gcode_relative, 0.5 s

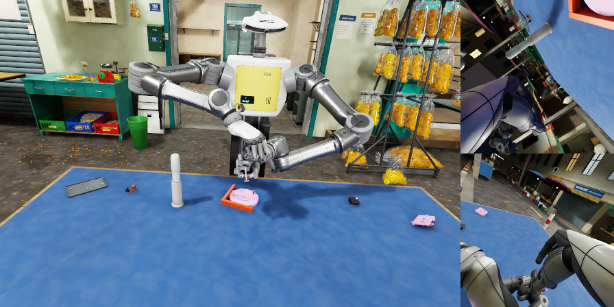R 634 -26 247, 5 24 -97, 71 68 20, 6, tips 17 35 122, 19 67 124, 7 47 80, -11 44 72. L 657 -60 199, 99 -10 -8, 10 99 3, 0, tips 19 -44 122, 20 -56 124, 7 -48 72, -11 -45 64. Base. Camera 1386 -119 628, -90 0 -43, -2 100 5

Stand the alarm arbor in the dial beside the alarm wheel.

T1 G91 G1 X4.9 Y30.6 Z10.5 A9.5 B9.0 C-15.0 S5.8
T2 G91 G1 X18.9 Y43.1 Z21.8 A7.6 B-11.1 C13.8 S0.0
